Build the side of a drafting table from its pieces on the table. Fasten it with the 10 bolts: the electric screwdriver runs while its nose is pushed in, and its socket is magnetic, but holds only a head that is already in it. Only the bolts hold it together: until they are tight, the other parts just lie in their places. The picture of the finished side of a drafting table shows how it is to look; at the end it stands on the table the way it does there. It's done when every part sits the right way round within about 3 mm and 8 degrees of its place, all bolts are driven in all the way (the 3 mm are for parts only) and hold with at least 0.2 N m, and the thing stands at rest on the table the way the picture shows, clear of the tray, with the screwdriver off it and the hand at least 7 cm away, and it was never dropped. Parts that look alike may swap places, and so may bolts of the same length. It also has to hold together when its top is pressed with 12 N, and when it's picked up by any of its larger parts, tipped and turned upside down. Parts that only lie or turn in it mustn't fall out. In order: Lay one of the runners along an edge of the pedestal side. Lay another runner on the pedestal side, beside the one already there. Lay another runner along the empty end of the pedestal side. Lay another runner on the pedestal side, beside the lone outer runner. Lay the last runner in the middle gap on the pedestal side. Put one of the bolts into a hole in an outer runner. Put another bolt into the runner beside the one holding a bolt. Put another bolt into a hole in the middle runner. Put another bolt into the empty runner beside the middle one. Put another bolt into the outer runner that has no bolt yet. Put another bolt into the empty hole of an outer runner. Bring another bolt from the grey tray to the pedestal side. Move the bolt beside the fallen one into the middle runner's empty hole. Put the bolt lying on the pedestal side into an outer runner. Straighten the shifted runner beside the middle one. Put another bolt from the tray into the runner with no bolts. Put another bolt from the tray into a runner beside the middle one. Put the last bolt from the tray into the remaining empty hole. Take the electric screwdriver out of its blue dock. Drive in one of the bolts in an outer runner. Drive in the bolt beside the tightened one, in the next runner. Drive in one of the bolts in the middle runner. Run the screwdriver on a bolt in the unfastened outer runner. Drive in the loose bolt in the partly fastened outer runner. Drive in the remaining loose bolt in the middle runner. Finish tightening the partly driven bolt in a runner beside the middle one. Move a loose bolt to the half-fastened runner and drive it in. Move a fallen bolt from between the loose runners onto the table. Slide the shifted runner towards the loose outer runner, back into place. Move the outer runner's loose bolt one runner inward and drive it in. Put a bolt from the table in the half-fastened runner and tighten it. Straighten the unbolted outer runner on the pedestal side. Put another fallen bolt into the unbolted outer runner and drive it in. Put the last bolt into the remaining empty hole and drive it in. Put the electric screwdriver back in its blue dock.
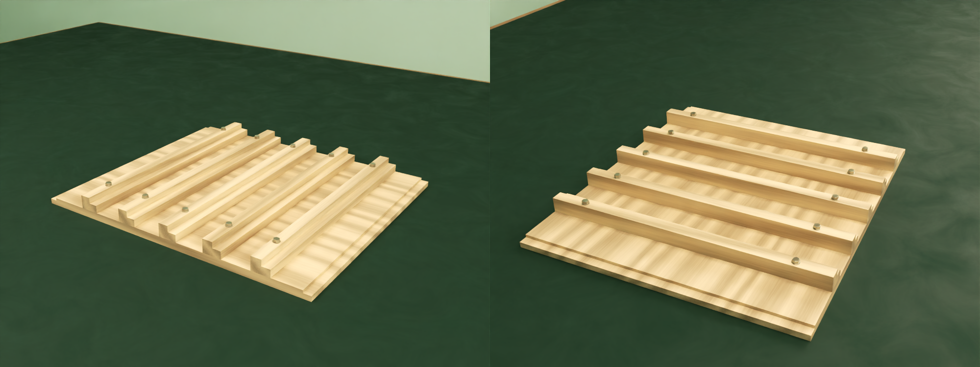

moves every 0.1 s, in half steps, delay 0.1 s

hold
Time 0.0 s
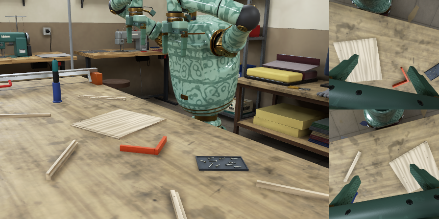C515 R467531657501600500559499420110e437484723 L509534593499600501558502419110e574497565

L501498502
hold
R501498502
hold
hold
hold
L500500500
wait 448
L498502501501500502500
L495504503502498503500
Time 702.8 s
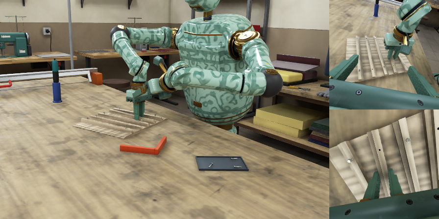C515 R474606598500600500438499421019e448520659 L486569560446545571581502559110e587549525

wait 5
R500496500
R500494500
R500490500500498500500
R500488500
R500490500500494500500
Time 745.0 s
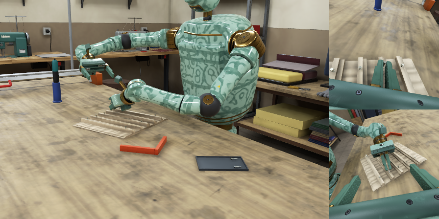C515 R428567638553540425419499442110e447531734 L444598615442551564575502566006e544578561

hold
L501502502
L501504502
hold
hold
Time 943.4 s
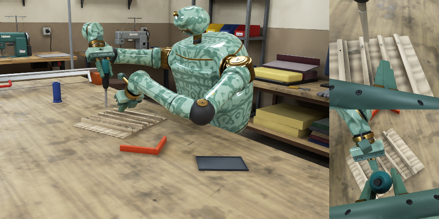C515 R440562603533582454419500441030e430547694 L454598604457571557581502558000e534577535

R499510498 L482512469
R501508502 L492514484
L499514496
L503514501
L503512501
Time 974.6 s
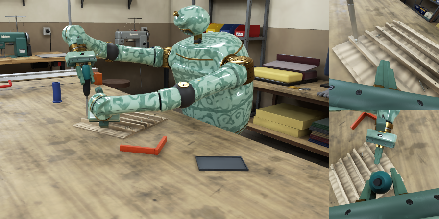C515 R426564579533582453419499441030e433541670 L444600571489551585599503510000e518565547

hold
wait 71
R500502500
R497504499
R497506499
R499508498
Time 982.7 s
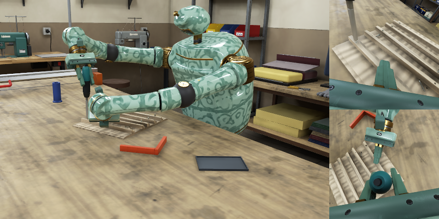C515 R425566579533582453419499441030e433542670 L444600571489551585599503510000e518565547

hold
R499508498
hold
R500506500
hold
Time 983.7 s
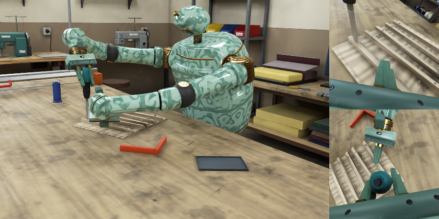C515 R425567579533582453419499441030e433543670 L444600571489551585599503510000e518565547

hold
R499508498
hold
hold
hold
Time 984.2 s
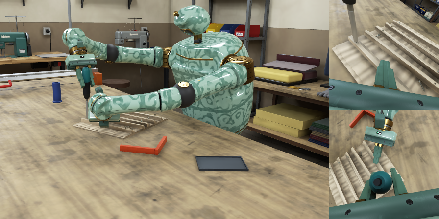C515 R425567579533582453419499441030e433543670 L444600571489551585599503510000e518565547

hold
R499508498
hold
hold
hold
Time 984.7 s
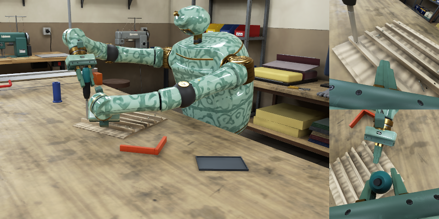C515 R425567579533582453419499441030e433543670 L444600571489551585599503510000e518565547

hold
hold
Re500482507
hold
hold
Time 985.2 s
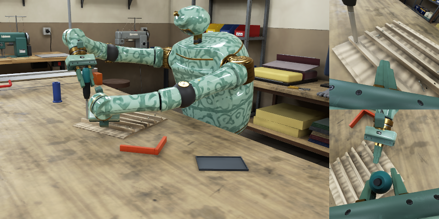C515 R425567579533582453419499441030e433541671 L444600571489551585599503510000e518565547

hold
hold
hold
hold
hold
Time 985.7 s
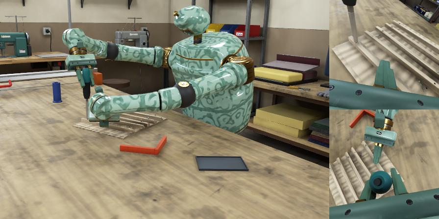C515 R425567579533582453419499441030e433540671 L444600571489551585599503510000e518565546

hold
hold
hold
hold
hold
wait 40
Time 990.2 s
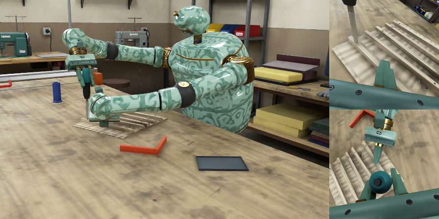C515 R425567579533582453419499441030e433540671 L444600571489551585599503510000e518565546

hold
hold
hold
hold
hold
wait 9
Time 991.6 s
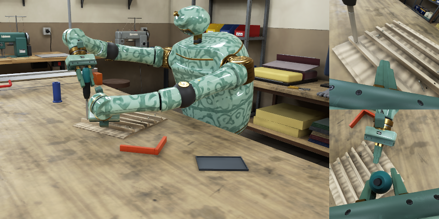C515 R425567579533582453419499441030e433540671 L444600571489551585599503510000e518565546

hold
hold
hold
hold
hold
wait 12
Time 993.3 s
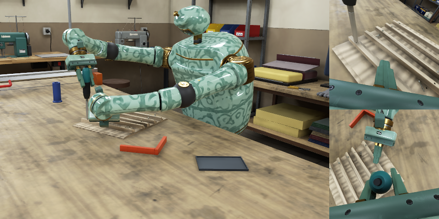C515 R425567579533582453419499441030e433540671 L444600571489551585599503510000e518565546

hold
hold
hold
hold
hold
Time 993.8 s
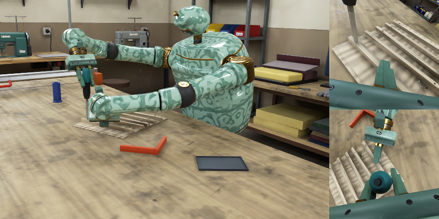C515 R425567579533582453419499441030e433540671 L444600571489551585599503510000e518565546

hold
hold
hold
hold
hold
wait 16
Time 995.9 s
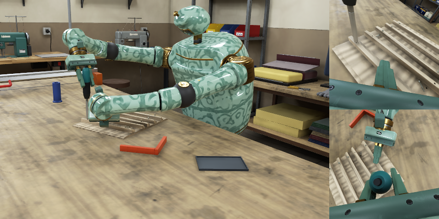C515 R425567579533582453419499441030e433540671 L444600571489551585599503510000e518565546

hold
hold
hold
hold
hold
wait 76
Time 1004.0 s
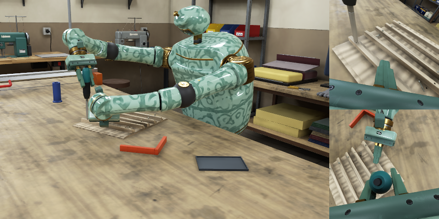C515 R425567579533582453419499441030e433540671 L444600571489551585599503510000e518565546

hold
hold
hold
hold
hold
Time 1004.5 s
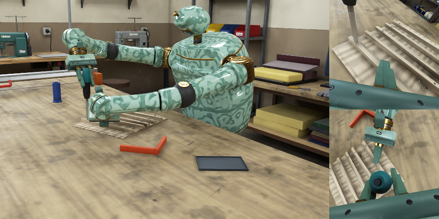C515 R425567579533582453419499441030e433540671 L444600571489551585599503510000e518565546

hold
hold
hold
hold
hold
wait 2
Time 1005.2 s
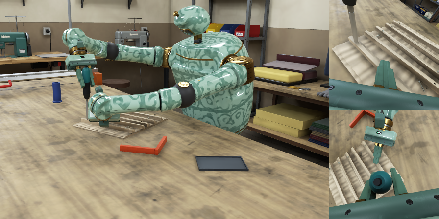C515 R425567579533582453419499441030e433540671 L444600571489551585599503510000e518565546

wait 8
L499518498
L499516498
L500512500
L500506500
L500492500
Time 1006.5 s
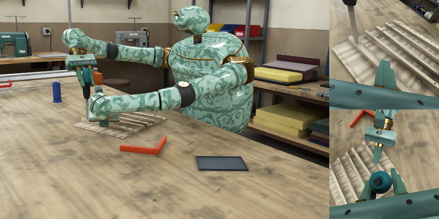C515 R425567579533582453419499441030e433540671 L444600571489552585599503510000e518565546

L502476499496498498500
L505458497492492496514
L511448491487480492506
L522454483481466486510
L538472474474452483500
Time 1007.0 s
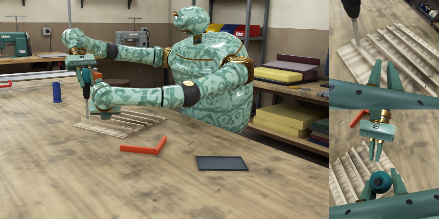C515 R425567579533582453419499441030e433540671 L445593570486557581598500517009e523563540

L554490466472440483524e605514430
L569504459476434485500
L575512457480434492500
L574518460485438496500
L561514469489450498500
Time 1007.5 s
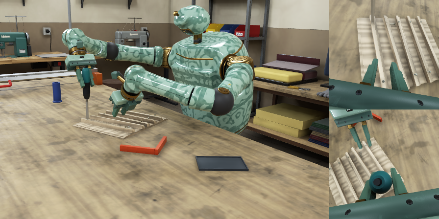C515 R425567579533582453419499441030e433540671 L460590561458576550575498566028e551565522

L542510479493464497500
R498506501 L524506489497480499500
L509502496500492500500
L503500501
L501500502499500498500
